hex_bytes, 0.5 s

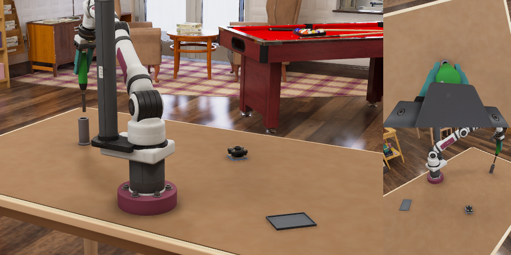R -394 421 2136, -24 93 27, 74 0 67, 32. Camera 701, 0 28 96, 100 -1 0

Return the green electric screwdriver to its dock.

7FE7E68A080C80A805FF7
